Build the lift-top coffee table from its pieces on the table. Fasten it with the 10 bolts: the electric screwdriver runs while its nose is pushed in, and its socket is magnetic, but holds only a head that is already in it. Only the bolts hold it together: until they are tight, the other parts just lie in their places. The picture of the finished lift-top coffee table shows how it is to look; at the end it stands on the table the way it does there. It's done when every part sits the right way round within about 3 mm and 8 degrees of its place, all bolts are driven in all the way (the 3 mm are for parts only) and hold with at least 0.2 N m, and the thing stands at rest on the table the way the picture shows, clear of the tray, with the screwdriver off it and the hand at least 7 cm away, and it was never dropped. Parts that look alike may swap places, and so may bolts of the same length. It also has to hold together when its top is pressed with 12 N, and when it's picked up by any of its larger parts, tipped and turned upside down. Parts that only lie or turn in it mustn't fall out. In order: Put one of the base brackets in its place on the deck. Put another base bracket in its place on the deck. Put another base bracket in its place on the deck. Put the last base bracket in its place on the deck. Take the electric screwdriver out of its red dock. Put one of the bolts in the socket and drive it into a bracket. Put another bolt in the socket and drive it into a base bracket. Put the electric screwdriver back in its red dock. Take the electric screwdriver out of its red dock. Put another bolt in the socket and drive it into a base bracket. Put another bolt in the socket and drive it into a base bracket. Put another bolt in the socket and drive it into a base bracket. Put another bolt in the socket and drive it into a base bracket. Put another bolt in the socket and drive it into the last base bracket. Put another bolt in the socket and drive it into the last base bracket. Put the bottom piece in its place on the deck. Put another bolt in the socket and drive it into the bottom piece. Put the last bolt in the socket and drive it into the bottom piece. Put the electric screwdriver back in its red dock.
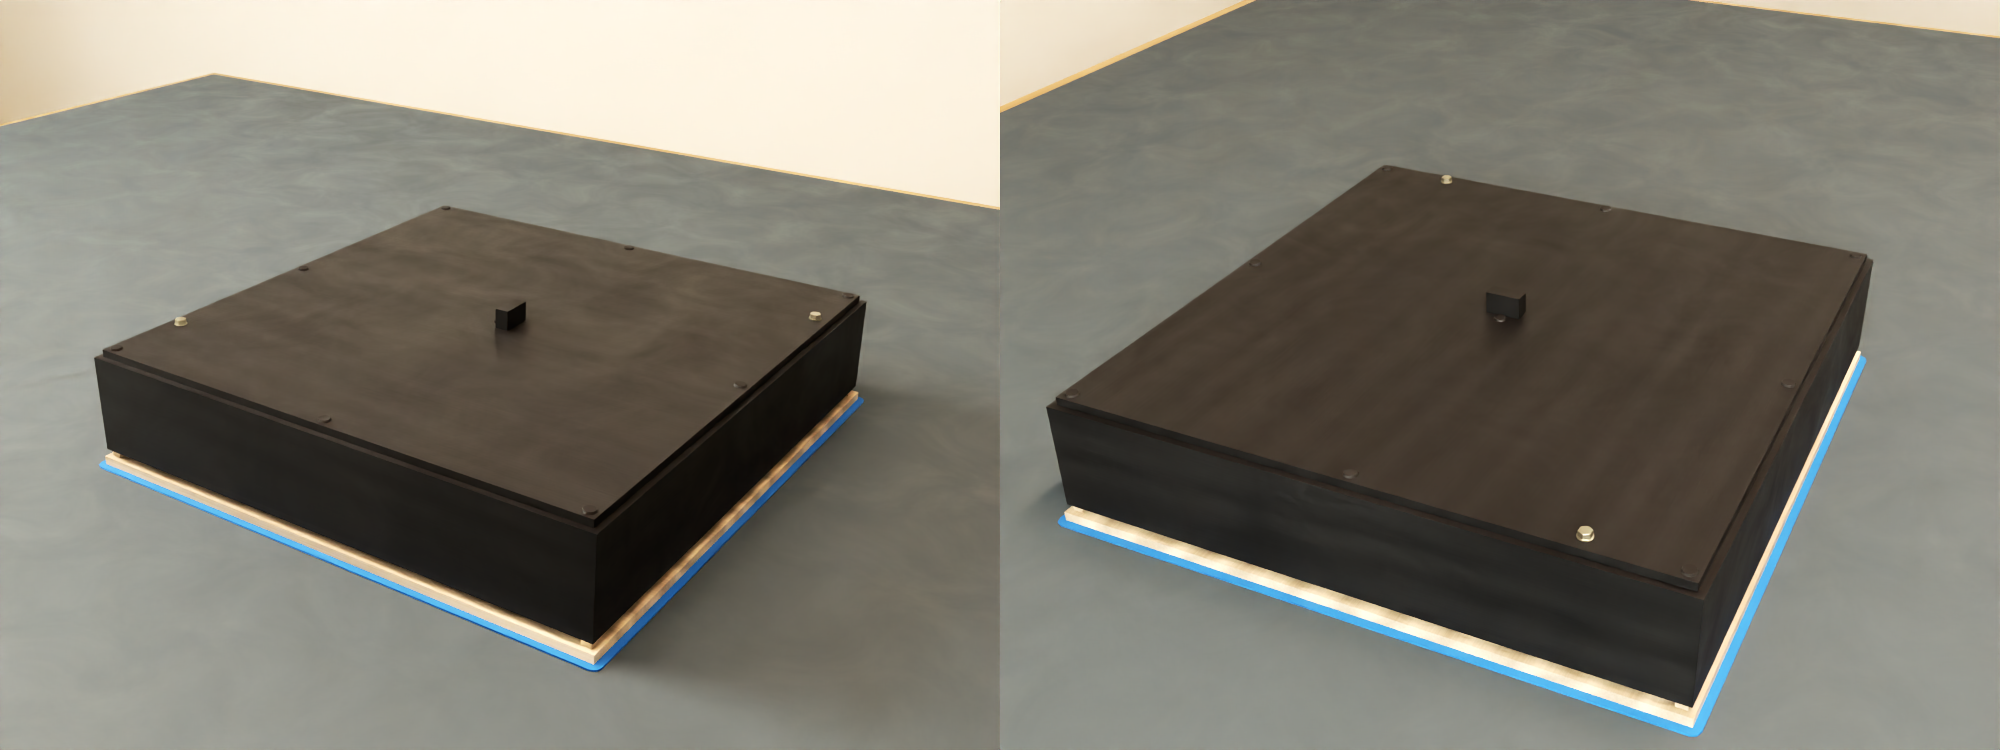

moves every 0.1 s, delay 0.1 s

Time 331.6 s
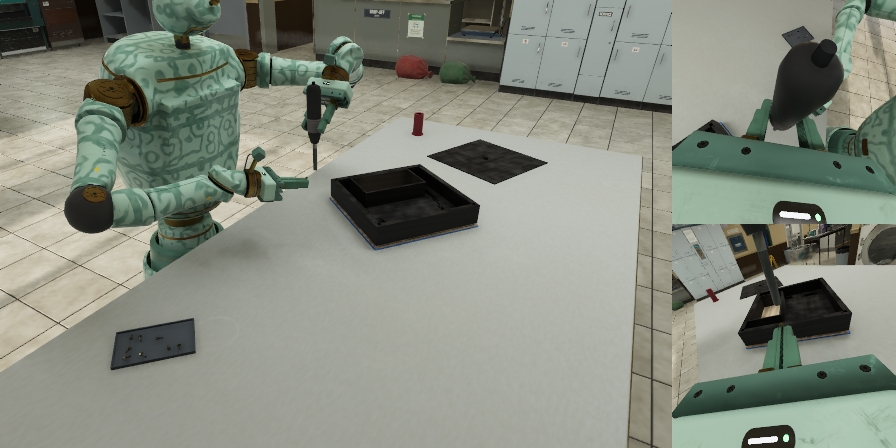C530 R483626522588520542543500410002e385605446 L486591522464566435413500549035e506582625

R506499503
R503499502
hold
hold
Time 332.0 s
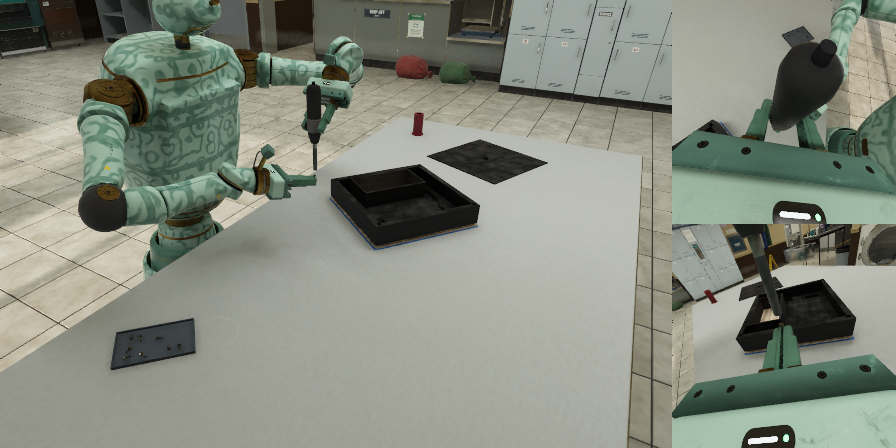C530 R487626524588520542543501410002e390605448 L486591522464566435413500549035e506582625

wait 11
L499499501
L499502500
L499504500
R499499500 L499504500
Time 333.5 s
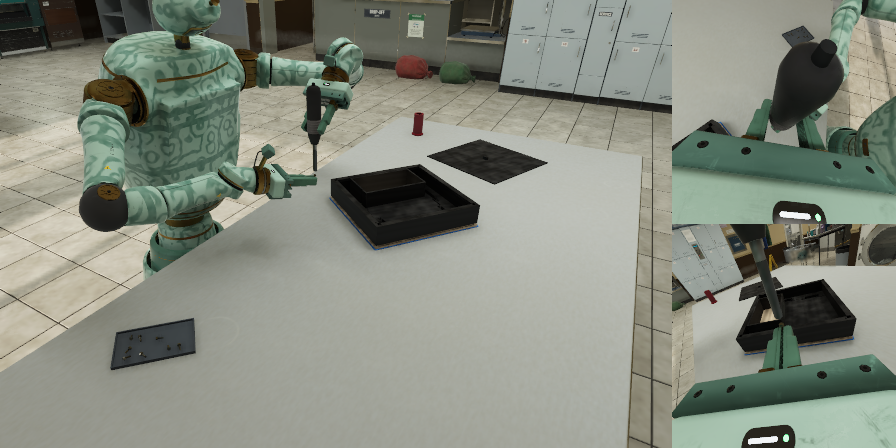C530 R487626524588520542543501410002e390605448 L486592521463566435413500549035e506582625

L499503501
L499501501
L499500500
L500500501
